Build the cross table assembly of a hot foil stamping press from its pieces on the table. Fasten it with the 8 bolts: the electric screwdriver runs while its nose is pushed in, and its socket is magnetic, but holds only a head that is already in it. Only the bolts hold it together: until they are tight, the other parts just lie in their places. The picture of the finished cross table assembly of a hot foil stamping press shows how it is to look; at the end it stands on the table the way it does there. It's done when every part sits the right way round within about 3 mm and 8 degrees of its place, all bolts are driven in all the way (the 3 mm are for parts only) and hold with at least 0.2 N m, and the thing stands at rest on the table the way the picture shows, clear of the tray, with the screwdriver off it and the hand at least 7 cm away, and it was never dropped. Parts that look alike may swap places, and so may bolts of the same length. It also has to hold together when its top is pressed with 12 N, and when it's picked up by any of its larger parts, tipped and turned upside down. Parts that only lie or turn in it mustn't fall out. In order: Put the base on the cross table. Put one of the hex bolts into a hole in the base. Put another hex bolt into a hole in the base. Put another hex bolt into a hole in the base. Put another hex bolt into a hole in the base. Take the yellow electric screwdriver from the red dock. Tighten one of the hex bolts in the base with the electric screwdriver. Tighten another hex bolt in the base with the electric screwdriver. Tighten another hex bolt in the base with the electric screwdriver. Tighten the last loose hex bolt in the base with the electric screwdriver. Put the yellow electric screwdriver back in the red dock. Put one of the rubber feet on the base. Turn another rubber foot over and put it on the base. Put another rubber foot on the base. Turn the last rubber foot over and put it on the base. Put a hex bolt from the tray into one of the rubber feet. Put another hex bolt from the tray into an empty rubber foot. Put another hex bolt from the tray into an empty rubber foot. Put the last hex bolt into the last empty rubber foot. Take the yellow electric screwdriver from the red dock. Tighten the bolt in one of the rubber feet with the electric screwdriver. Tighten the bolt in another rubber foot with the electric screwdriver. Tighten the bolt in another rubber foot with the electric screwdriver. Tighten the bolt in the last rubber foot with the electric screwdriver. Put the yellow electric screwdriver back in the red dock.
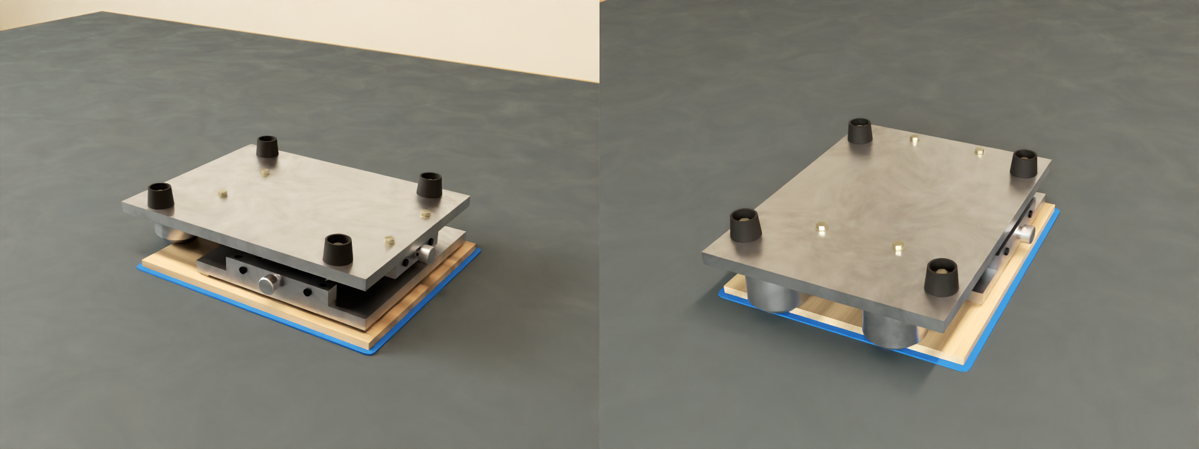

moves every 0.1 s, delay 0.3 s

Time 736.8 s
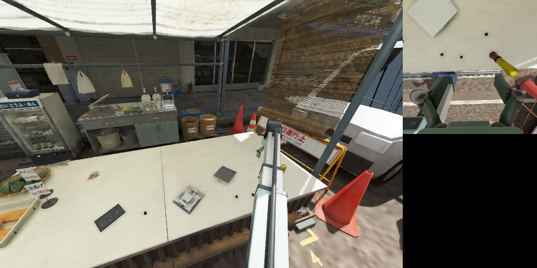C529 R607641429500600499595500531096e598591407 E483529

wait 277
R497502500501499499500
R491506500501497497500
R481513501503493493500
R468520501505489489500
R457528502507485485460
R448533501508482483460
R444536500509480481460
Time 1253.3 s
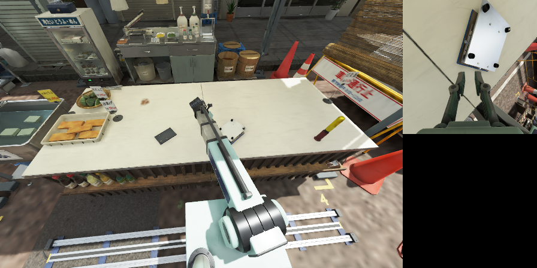C553 R516684409557582495580443481021e495634388 E495552

R435506493476463490500
R435506492475463489500
R434507492475464489500
R433507491474465488500
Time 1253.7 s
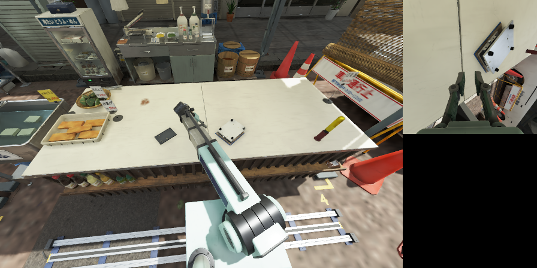C553 R498685407565576500574436523021e473639385 E495552

R432509490474466487500
R432510490473466486500
R431512491473467485500
R431512491473468484500
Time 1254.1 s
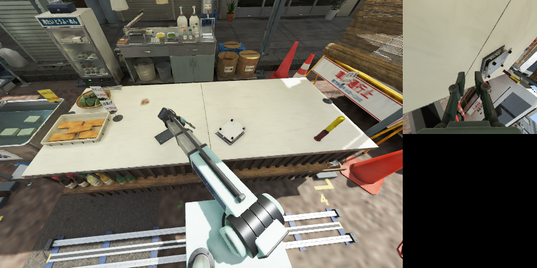C553 R477687405573568507548441565021e451645380 E495552

R430513492472469483500
R431514492472470482500
R433516492472472482500
R438519493473475482500
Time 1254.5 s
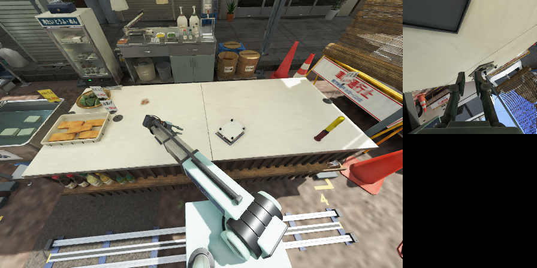C553 R453691402581557517506463593021e428653375 E495552

R450522494477480484500
R463523496482485487500
R479518498489491492500
R490513499
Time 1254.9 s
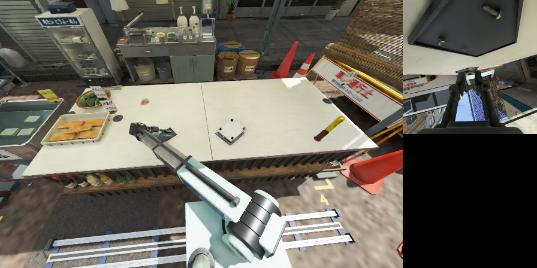C553 R434697400585547524477492597021e407663371 E495552

R497507500
hold
hold
hold
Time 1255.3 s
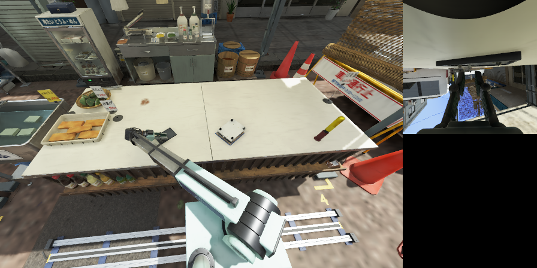C553 R431701399586544526471501596021e401670370 E495552

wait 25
R500500500500500500491
R500501500500501500500
R500501500500502500500
R500503500500504500500
R500504501500506500500
